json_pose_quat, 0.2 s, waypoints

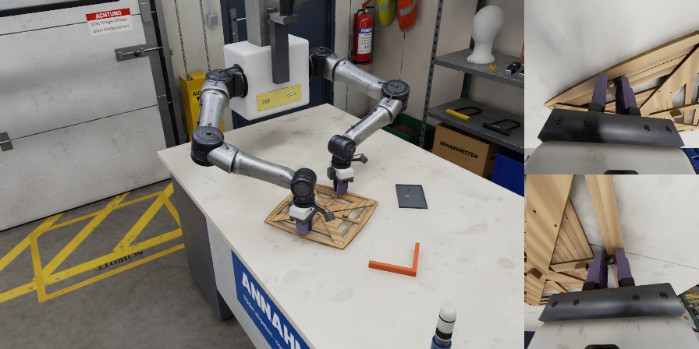R 591 -226 26, 0 0 -100, 44 -90 0, 17. L 472 14 28, -1 0 -100, 98 -22 -1, 17. Base. Camera 1524 -851 896, -77 40 -51, 49 87 -6
{"right": {"position": [0.591, -0.226, 0.026], "rotation": [0.000, -0.974, -0.225, 0.002], "gripper": 0.017}, "left": {"position": [0.472, 0.014, 0.028], "rotation": [0.003, -0.781, -0.625, 0.001], "gripper": 0.017}, "base": [0.000, 0.000, 0.000]}

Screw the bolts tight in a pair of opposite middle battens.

{"right": {"gripper": 0.006}, "left": {"gripper": 0.006}}
